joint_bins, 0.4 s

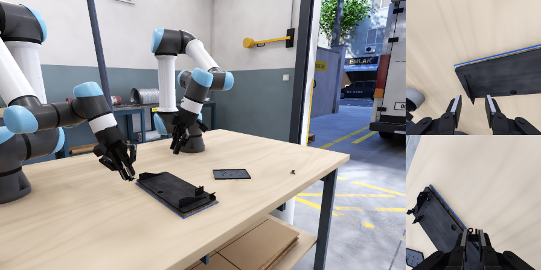R joints 22 -3 144 164 84 -109, 382 -118 101, 32 24 -92, -67 -63 -40, 16. L joints 19 1 120 110 71 -91, 366 88 145, -28 -25 -93, 92 -34 -18, 37. Camera 1067 -408 379, -72 66 -22, 67 74 0

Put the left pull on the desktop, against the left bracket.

148 168 127 232 113 230 0 65 118 122 79 83 13 111
